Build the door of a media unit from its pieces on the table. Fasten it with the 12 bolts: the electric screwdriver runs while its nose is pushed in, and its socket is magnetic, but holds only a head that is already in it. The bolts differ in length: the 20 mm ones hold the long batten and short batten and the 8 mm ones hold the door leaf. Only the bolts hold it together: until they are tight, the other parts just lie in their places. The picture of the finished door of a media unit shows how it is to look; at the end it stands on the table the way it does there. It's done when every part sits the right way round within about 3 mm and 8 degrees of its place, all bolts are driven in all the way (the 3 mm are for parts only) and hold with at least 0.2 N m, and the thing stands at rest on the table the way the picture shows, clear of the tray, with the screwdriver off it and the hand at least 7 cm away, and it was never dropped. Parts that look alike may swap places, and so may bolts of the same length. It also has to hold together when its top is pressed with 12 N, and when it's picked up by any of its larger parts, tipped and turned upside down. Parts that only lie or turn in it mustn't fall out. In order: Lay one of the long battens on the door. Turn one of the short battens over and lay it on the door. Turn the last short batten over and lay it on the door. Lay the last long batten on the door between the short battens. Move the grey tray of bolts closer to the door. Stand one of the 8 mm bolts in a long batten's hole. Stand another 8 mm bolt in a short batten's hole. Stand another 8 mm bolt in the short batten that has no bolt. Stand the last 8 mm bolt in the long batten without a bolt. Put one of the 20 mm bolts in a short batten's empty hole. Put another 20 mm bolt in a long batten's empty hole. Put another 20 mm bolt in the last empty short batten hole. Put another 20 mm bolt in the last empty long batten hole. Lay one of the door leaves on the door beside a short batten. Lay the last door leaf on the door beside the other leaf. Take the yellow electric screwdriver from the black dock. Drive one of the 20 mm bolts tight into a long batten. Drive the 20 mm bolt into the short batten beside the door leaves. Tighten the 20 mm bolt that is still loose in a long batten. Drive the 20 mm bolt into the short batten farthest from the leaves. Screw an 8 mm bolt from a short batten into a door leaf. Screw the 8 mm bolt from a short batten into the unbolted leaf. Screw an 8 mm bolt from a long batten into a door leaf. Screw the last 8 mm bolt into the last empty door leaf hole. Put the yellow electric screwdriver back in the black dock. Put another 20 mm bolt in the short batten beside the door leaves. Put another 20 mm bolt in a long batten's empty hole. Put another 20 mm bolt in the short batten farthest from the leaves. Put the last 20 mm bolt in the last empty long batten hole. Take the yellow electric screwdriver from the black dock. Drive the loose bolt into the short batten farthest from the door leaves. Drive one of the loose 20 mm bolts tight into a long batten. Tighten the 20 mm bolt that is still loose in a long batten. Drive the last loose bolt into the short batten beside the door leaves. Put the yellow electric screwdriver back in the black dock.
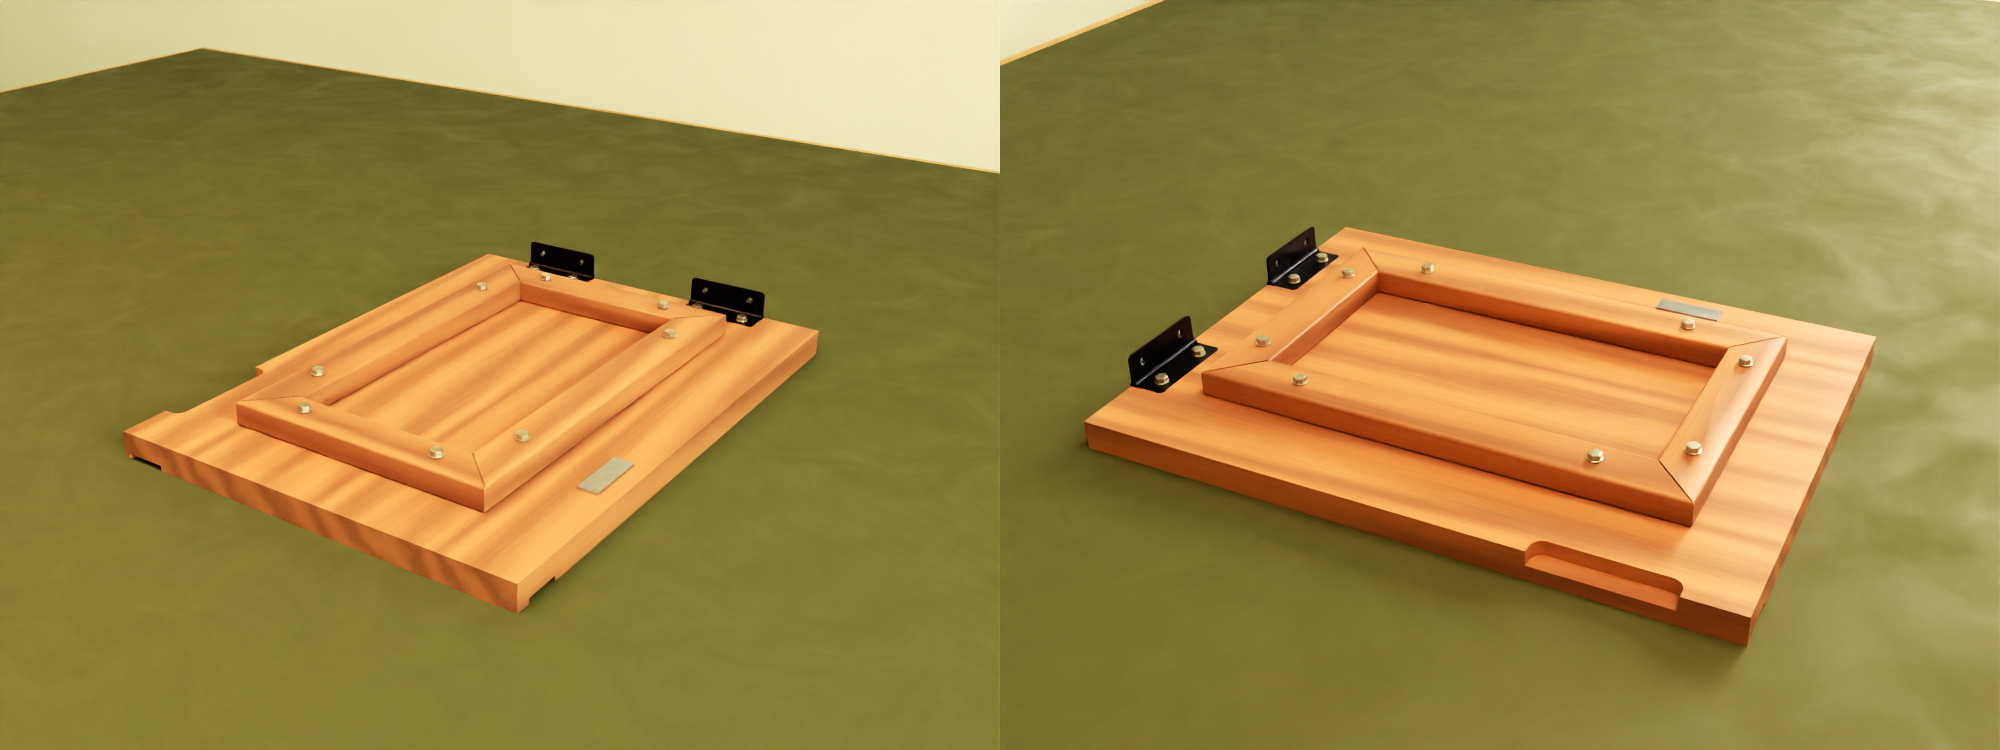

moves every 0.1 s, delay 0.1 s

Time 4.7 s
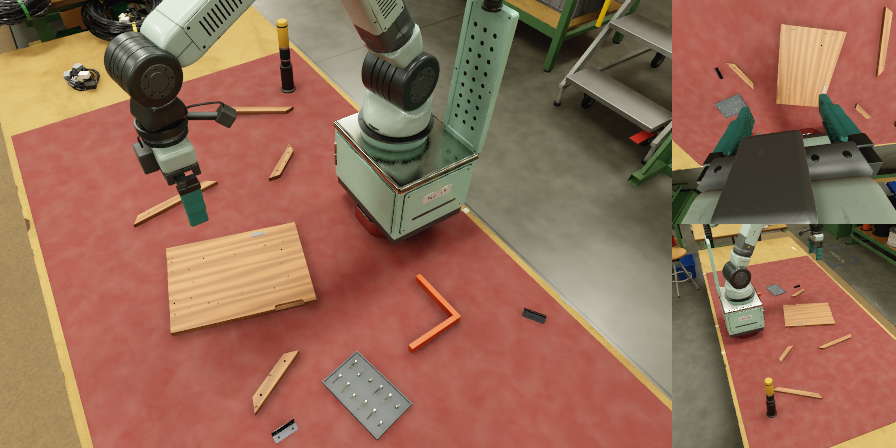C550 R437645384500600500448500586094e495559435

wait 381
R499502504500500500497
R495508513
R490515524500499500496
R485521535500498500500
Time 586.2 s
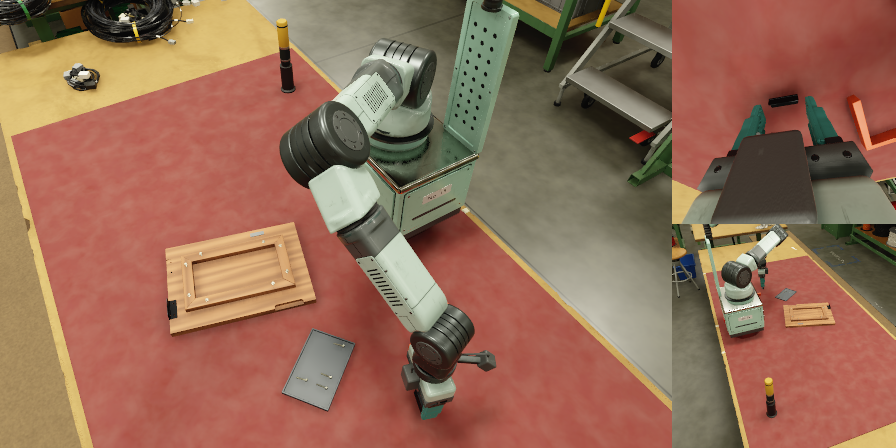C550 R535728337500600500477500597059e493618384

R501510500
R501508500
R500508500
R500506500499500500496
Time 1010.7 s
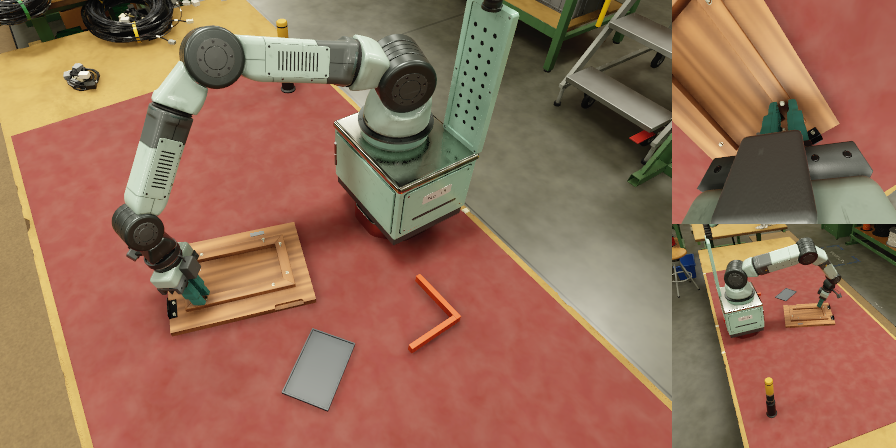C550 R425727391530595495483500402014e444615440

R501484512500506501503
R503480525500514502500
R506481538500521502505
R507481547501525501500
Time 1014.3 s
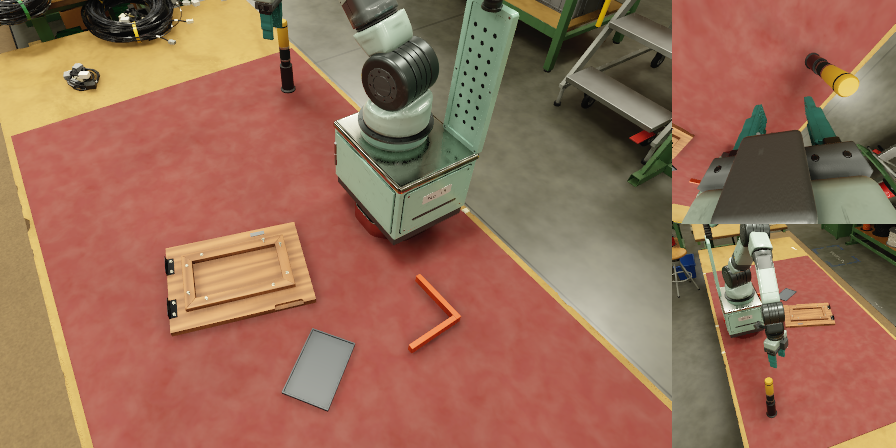C550 R454673574497600501533500594061e485571509

R508493548499525498500
R506494539499521498500
R505494528500515499500
R502496514
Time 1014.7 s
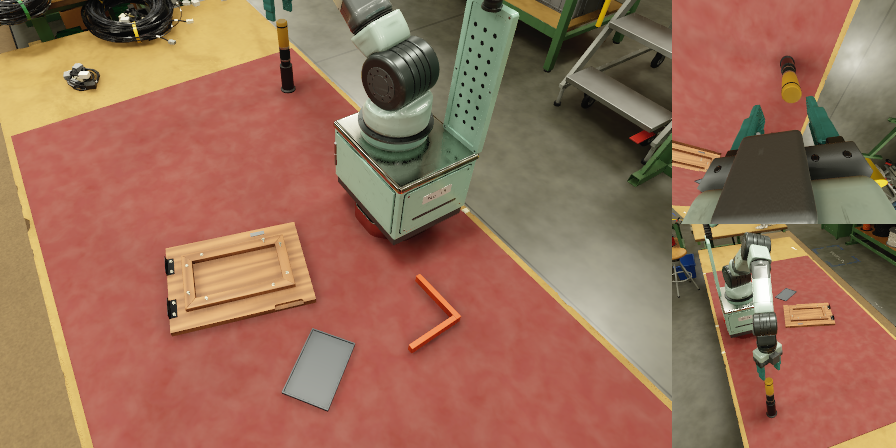C550 R457670592500600500562500579061e482581519

R500499505500502500504
hold
R500500500
R500500499501500500497
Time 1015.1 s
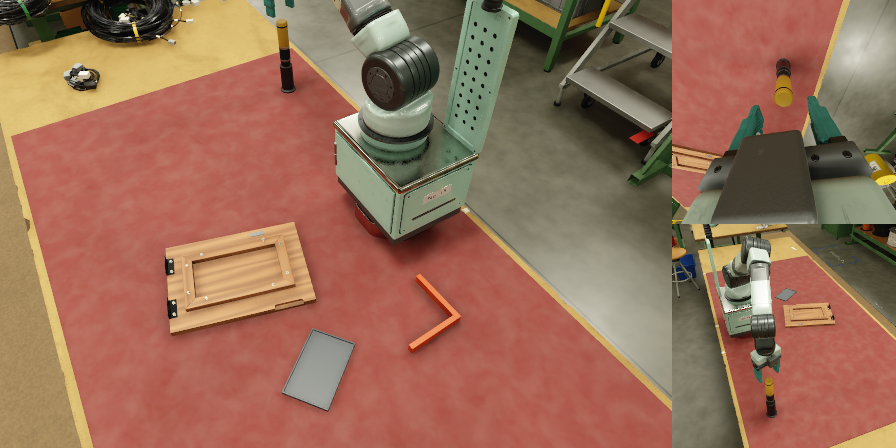C550 R457670594500600500565500576065e482584522

hold
R500500500500500500500
hold
hold
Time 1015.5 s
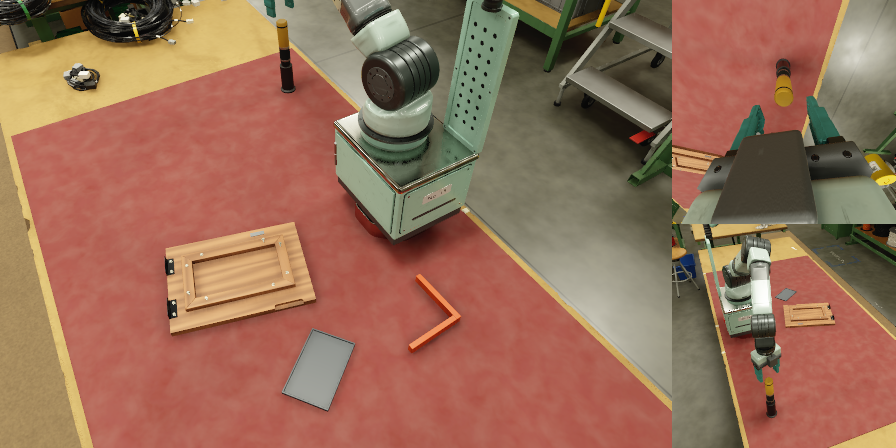C550 R457670594500600500565499576062e482584521

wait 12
R500500500500500500494
R500505500
R500512500
R500518500
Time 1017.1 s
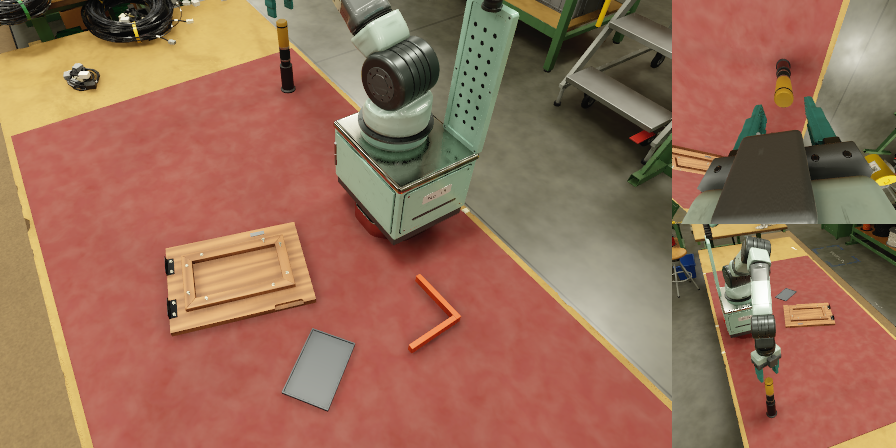C550 R457672594500600501565499576056e481584522

R500518500
R500517500
R500516500500500500503
R500517501
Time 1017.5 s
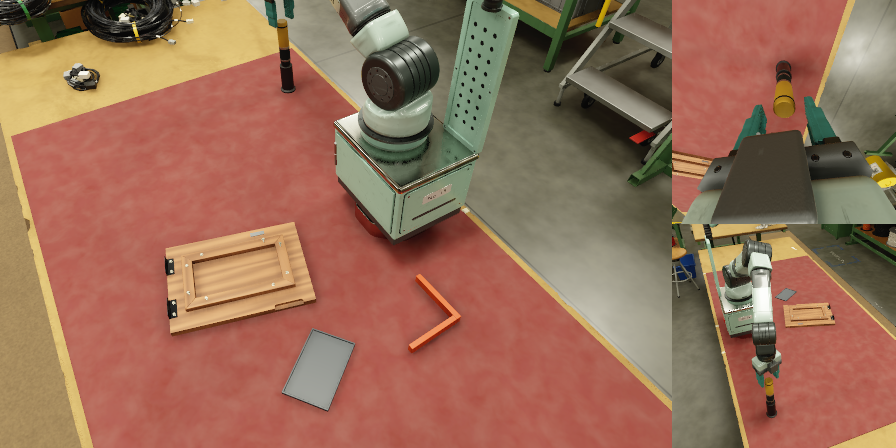C550 R457678594500600500565500576056e480586523

R500518501500500500494
R500520501
R500521500500500500491
R500520500
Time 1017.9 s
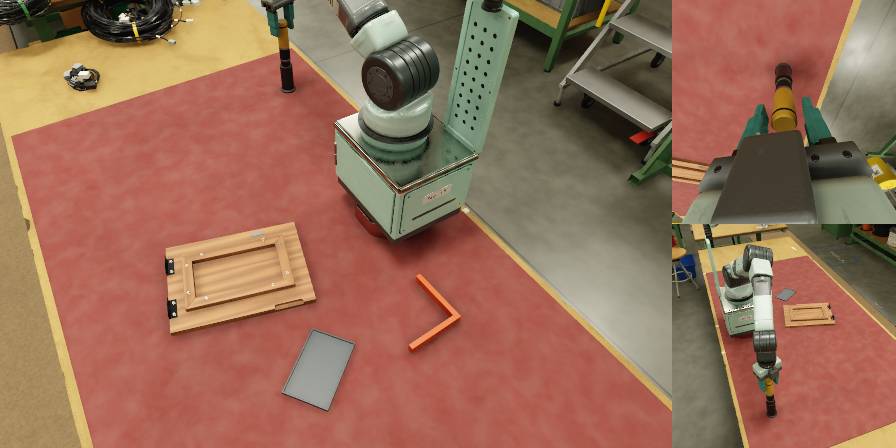C550 R457687595500600500565500576048e479591526

R500517500
R500515499
R500511499
R500508499
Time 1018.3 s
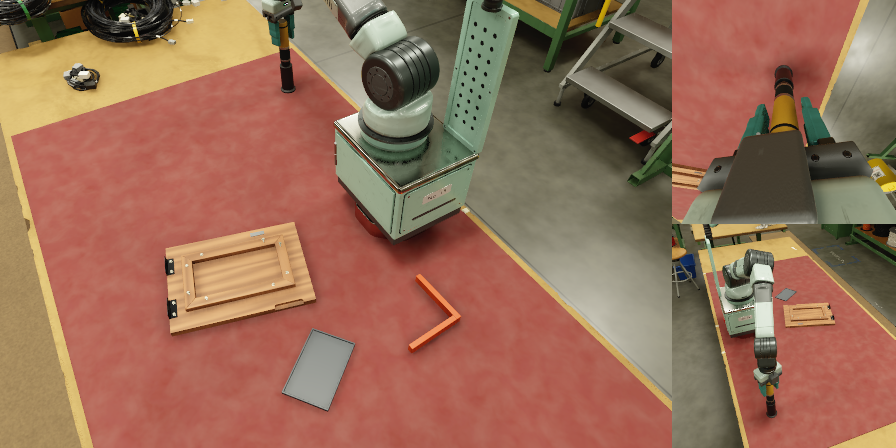C550 R457693594500600500565500576048e478593527

hold
hold
R500500500500500500460
R500500500500500500460
R500500500500500500460
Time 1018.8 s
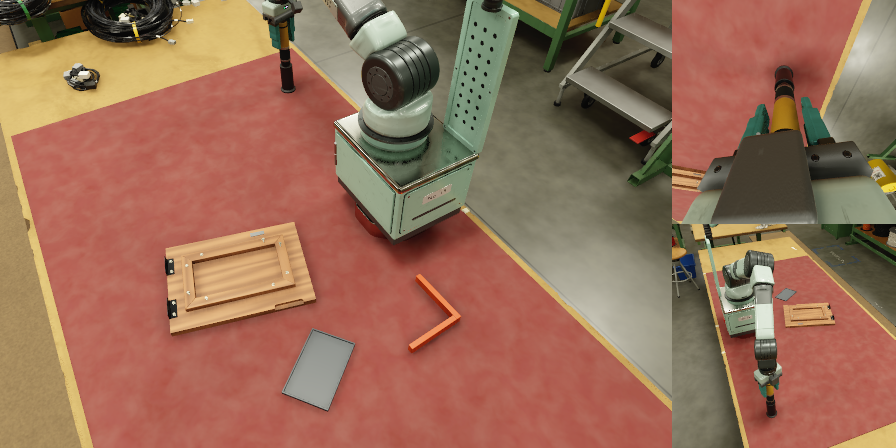C550 R457695594500600500565500576048e478594527

R500500500500500500460
R499500500500500500468
hold
hold
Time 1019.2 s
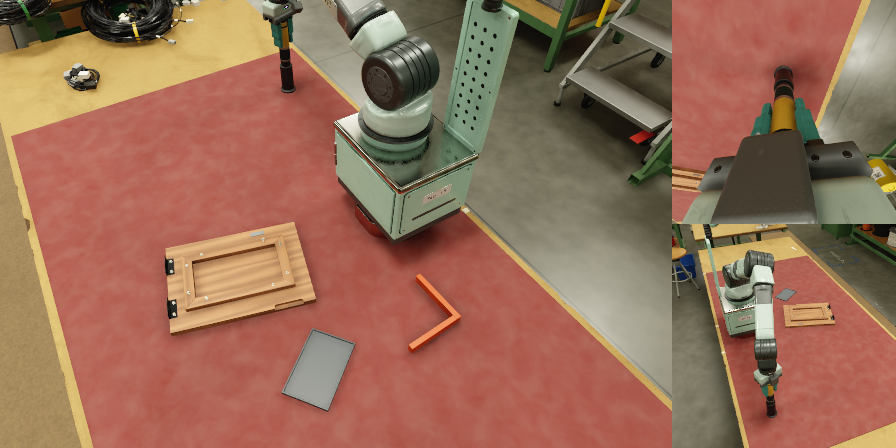C550 R457695594501600500565499576032e478594527

hold
hold
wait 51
R499495500
R499484500
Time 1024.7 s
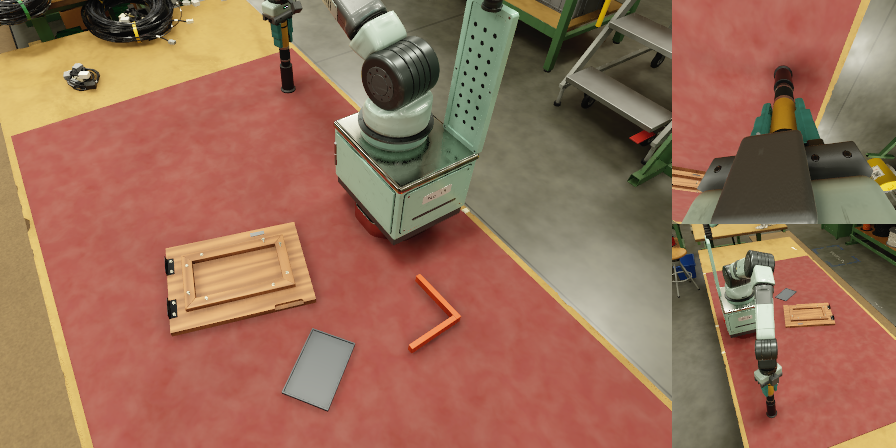C550 R457695594501600500565499576032e477594527

R499472501
R501463502
R500460501
R500459499
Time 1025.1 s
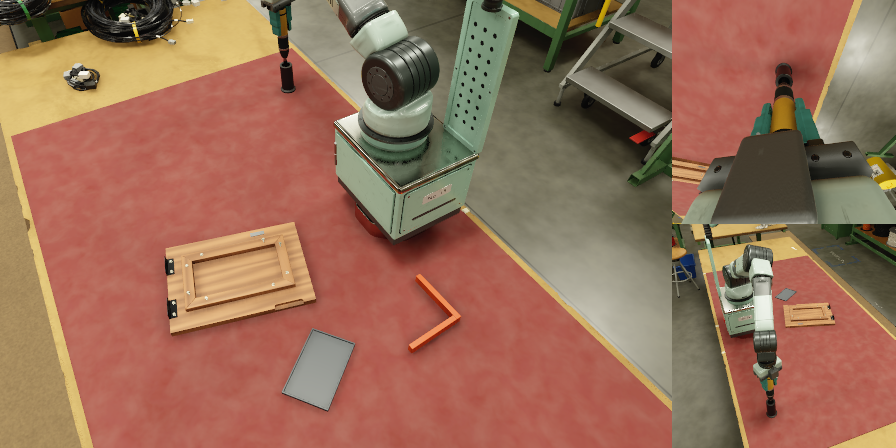C550 R457681595500600500565500576032e480588524

R499467490500498500500
R495481473500494500500
R491494458500491500500
R489500450500489500500
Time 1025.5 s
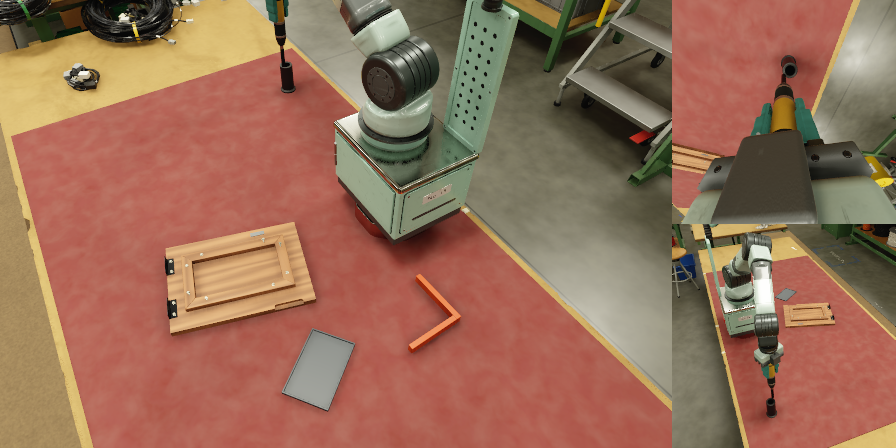C550 R455672587500600500561500579032e481581519

R489501446500488500500
R489501447500488500500
R488501447499488500500
R488501448499489500500
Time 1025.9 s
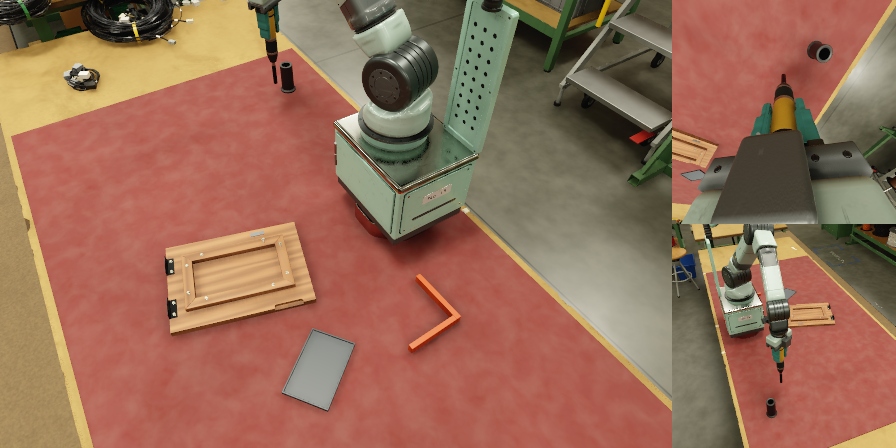C550 R450673563500600501545499590032e482569502

R488501448500489500500
R488501447500488500500
R488501448499488499500
R489500449499489499500
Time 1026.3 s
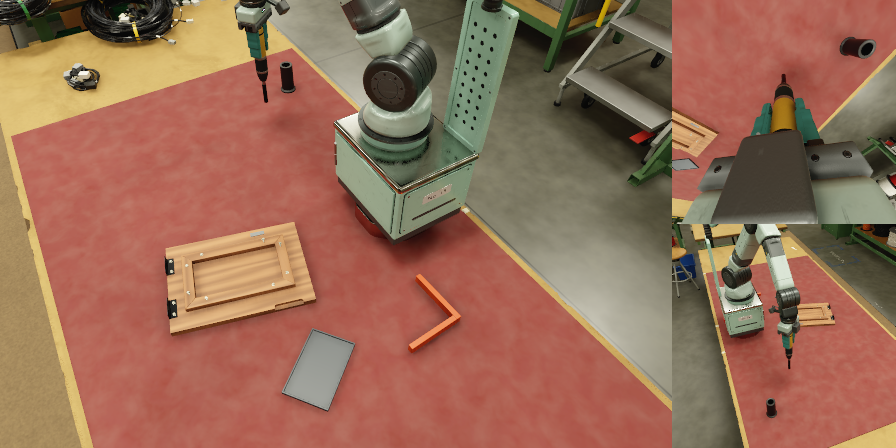C550 R446674541500600501529499596032e484563491

R489500447500488500500
R490503446500488500500
R492503448500488500500
R492501447499488500500
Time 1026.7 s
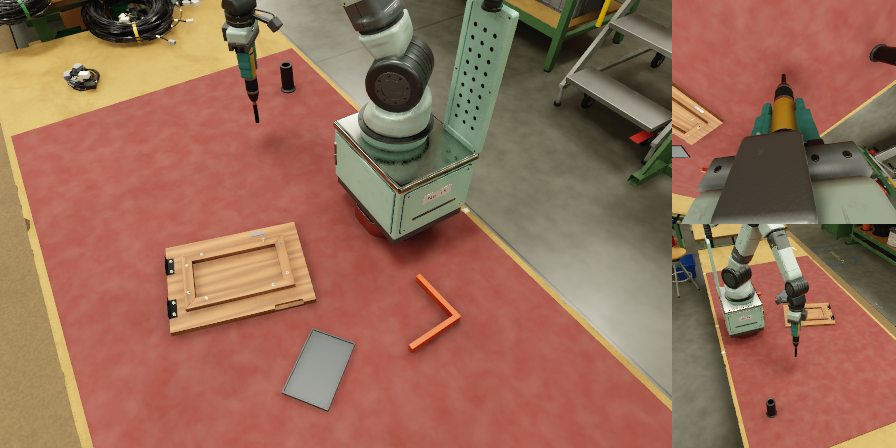C550 R441676518500600501512499599032e486560481

R494499448499488500500
R496500447499487500500
R499501447500486500500
R502502451500486500500
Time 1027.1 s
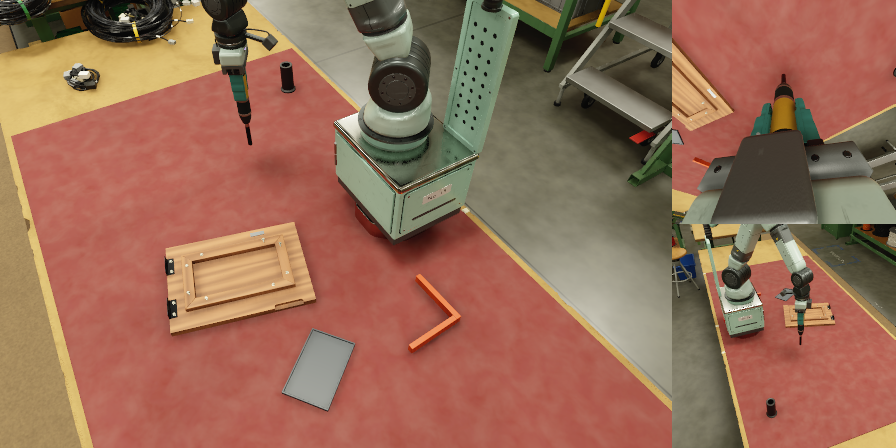C550 R440676497500600500493500600032e489557473

R505503451500485500500
R508503449500484500500
R512502448500484499500
R516501448499484499500
